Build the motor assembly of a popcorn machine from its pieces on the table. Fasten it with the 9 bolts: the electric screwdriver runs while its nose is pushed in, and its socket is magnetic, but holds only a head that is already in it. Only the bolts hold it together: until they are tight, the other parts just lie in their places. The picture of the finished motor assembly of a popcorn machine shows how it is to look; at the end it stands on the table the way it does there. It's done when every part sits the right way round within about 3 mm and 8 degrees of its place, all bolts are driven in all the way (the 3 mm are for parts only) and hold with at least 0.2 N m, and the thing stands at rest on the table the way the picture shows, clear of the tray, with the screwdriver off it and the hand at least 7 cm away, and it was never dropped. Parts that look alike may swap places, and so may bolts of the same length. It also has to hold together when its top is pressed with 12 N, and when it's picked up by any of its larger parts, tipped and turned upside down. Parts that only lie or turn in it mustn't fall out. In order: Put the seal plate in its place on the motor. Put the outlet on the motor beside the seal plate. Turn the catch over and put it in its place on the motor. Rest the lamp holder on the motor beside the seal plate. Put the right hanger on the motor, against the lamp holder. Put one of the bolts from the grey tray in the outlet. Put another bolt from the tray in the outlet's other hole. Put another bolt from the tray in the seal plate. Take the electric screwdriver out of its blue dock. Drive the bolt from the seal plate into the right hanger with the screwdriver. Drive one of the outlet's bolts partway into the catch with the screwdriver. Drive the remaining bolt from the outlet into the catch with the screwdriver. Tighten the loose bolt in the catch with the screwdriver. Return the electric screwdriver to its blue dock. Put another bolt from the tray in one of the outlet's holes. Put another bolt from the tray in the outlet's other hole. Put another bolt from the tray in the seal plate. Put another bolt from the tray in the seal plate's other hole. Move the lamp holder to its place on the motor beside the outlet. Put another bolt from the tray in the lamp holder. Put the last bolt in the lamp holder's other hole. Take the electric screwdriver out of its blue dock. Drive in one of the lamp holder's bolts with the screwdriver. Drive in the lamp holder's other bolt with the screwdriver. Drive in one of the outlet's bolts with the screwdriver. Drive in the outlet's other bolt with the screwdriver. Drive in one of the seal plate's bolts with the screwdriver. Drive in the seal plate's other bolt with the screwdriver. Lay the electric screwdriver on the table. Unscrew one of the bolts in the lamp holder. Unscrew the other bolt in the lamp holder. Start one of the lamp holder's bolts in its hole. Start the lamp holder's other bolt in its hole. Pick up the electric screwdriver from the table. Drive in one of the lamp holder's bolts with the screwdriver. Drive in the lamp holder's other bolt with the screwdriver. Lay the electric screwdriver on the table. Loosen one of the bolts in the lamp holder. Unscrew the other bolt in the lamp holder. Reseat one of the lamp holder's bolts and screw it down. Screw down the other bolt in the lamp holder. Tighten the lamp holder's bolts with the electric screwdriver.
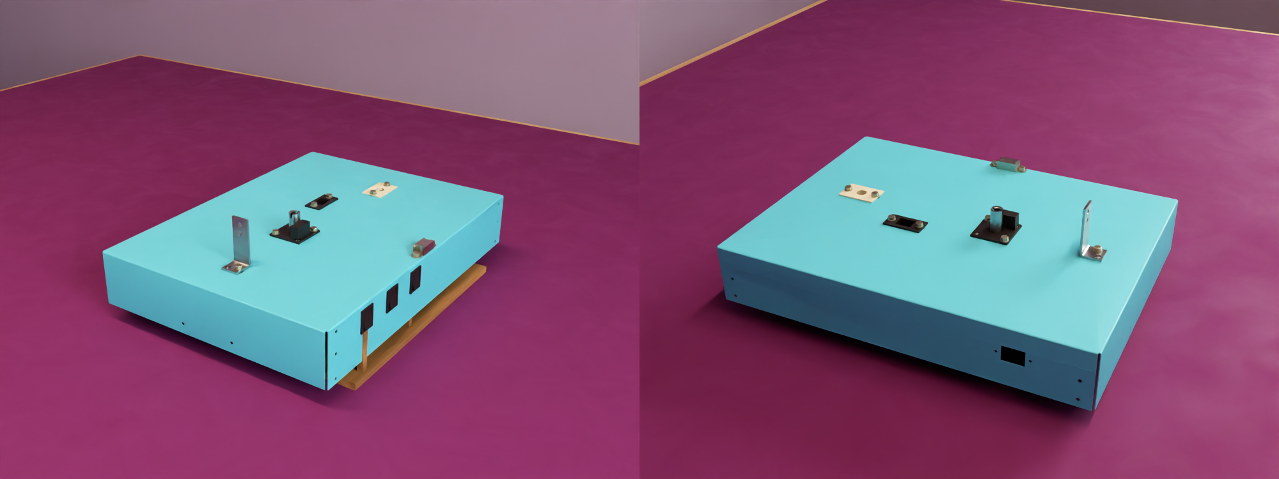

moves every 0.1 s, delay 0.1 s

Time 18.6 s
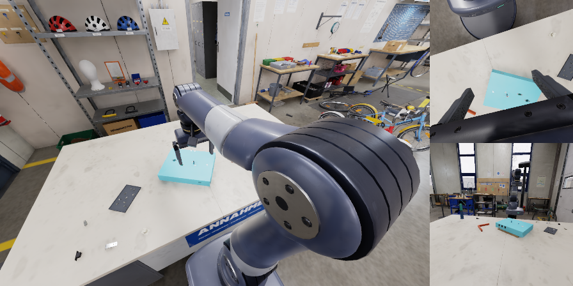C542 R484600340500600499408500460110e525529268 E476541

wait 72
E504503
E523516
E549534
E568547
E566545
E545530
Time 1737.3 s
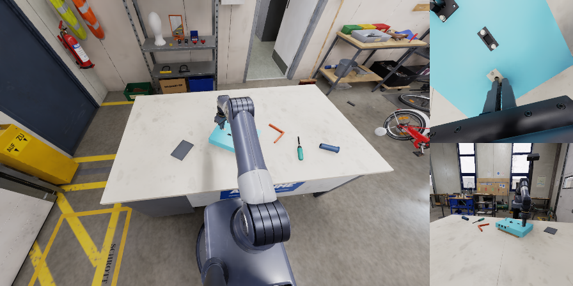C554 R508695426499600499428499431010e518592354 E494554

R500499499500500500497
hold
R500499499500500500497
hold
hold
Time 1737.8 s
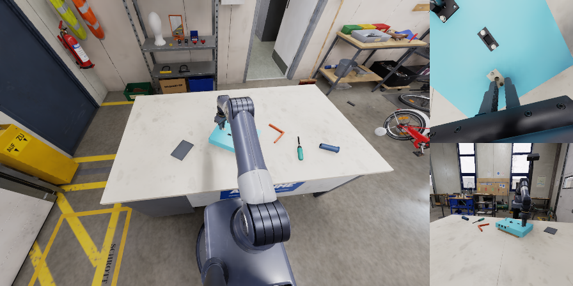C554 R508695426500600499428499431012e518592354 E494554

hold
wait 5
R501499500500505500500
R501499500500514500500
R501500500500522500500
R500499499500524500500
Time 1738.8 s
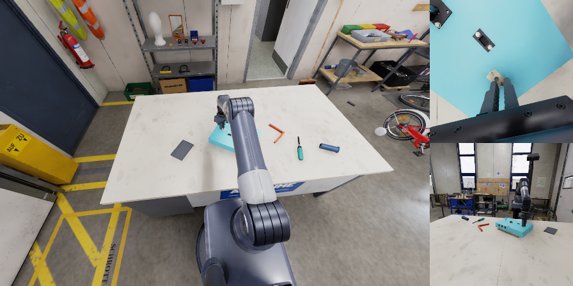C554 R508695426500600499416499445012e518592355 E494554

R500499499501524500500
R500499499501524500500
R501499499500520500500
R501499499500510501500
hold
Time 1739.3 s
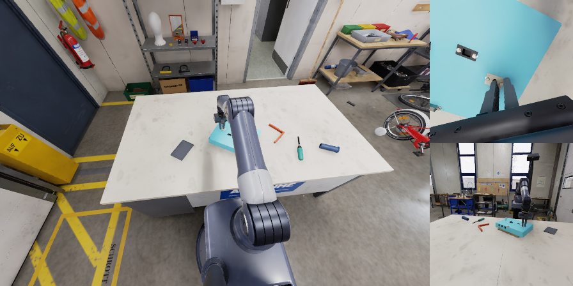C554 R508695426500600499402499479012e518592354 E494554

R501499499500500500500
hold
R500500500
hold
hold
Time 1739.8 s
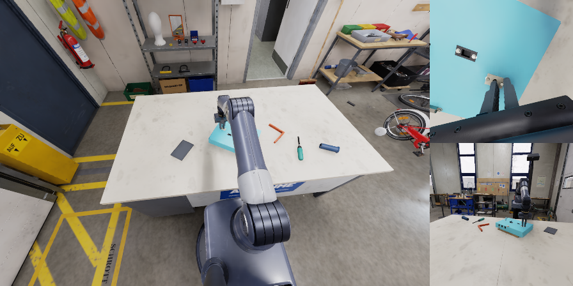C554 R508695426499600499402499479012e518592355 E494554

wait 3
R501499499500500500496
hold
R501499499500500500497
R501499499
hold
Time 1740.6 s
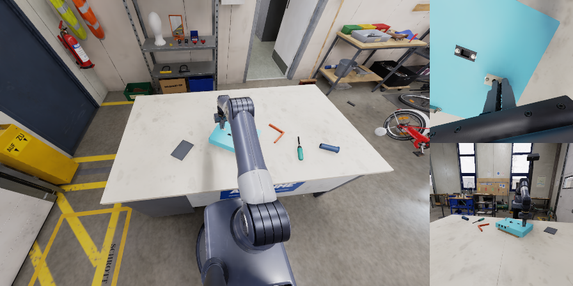C554 R508695426499600499402499479005e518592354 E494554

R501499499500500500497
hold
hold
R501499499500500500504
hold
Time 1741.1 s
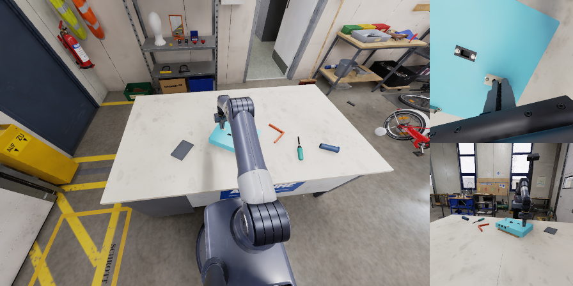C554 R508695426499600499402499479005e518592354 E494554

hold
hold
hold
hold
hold
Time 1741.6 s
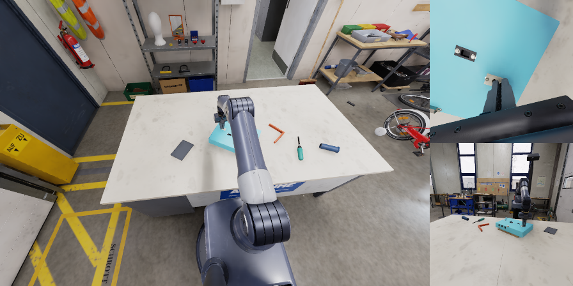C554 R508695426499600499402499479005e518592354 E494554

R500499499
hold
hold
hold
hold
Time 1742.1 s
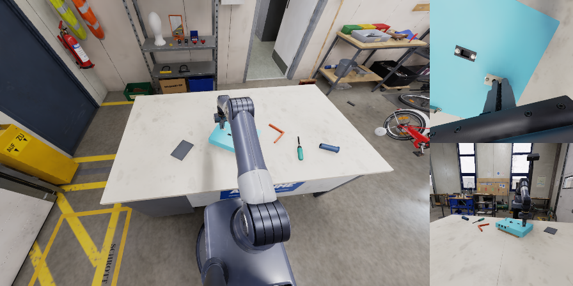C554 R507695426499600499402499479005e518592354 E494554

hold
hold
hold
R501499499500498500500
R500499499500493500500
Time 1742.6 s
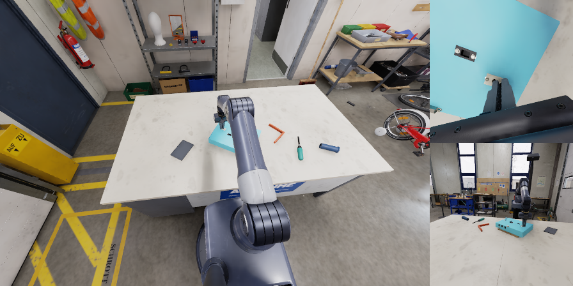C554 R507695426499600499402499478005e518592354 E494554

R500499499500490500500
R500499500500489500500
R500499500500489500500
R501499499500490500500
R501499499501489500500
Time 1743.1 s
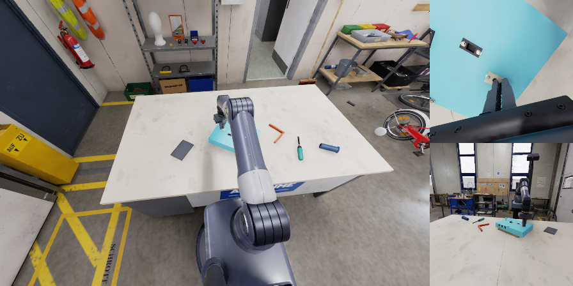C554 R507695426499600499408499460005e518592355 E494554

R501499499501489500500
R500499499500489500500
R500499499500490500500
R500499499500490500500
R501499499500489500500
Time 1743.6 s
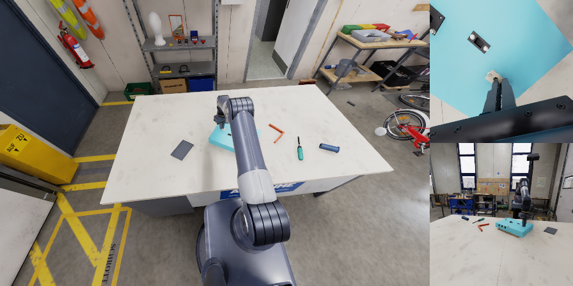C554 R507695426500600499417499444005e518592354 E494554

R501499499500489500500
R501499499500490500500
R501499499500490500500
R500499499500489500500
R500499500500489500500
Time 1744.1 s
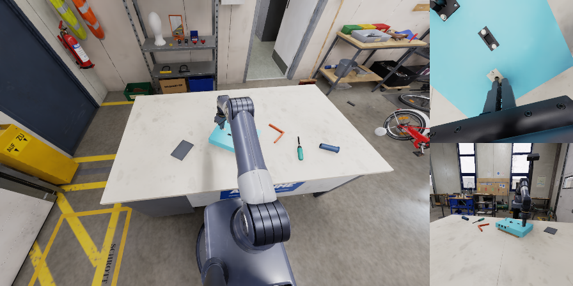C554 R508695426500600499432499426005e518592354 E494554

R500499500500490500500
R500499500500490500500
R501499499500489500500
R501499499501489501500
R500499499500504500500
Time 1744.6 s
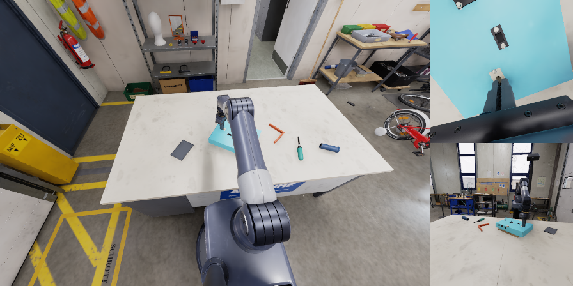C554 R508695426500600499447499415005e518592355 E494554

hold
hold
hold
hold
R500499499500500500514
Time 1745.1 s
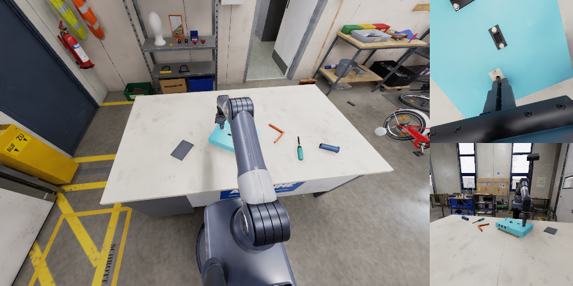C554 R508695426500600499442499418005e518592354 E494554

R500499499500500500507
hold
hold
hold
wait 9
R501499499500505500500
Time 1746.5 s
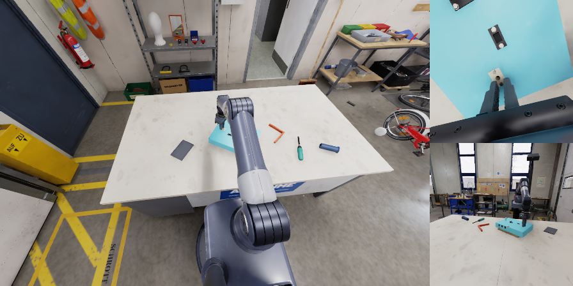C554 R508695426500600498442499418012e518592354 E494554

R501499499500514500500
R501499500500521500500
R501499500500524500500
R501500499500524500500
R501500499500524500500
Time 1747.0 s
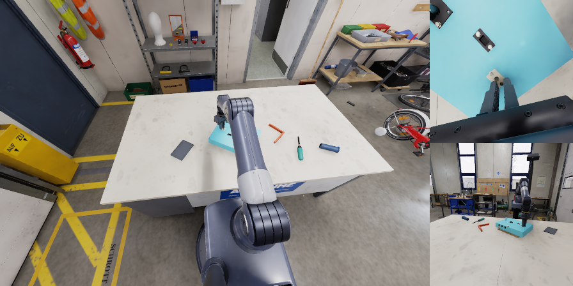C554 R508695426500600498419499441012e518592355 E494554

R501499499500519500500
R501499499500510500500
R500499499
R500499499
hold
hold
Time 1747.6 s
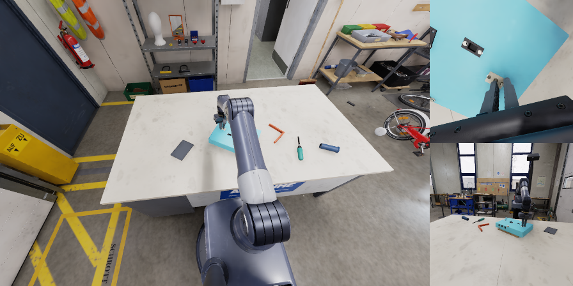C554 R508695426500600498408499461012e518593355 E494554

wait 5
R501499499501500500488
hold
hold
R501499500
hold
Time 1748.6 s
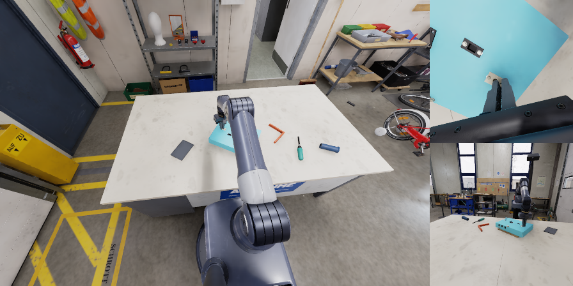C554 R508695426500600499408499461005e518592354 E494554

hold
hold
hold
R501499499
hold
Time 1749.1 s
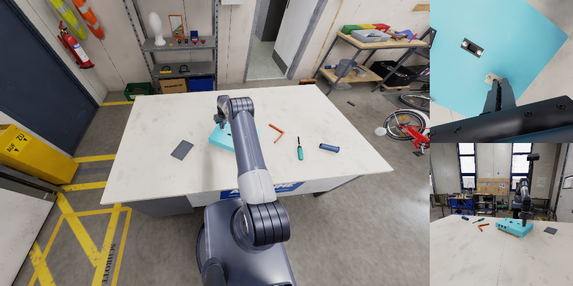C554 R508695426500600499408499461005e518592355 E494554

hold
hold
hold
R500499499
hold
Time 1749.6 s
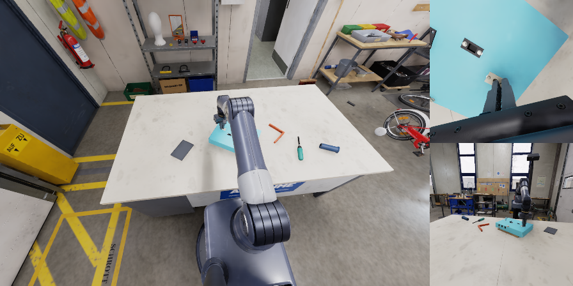C554 R511693424500600499408499461005e522590352 E494554

hold
hold
hold
hold
hold
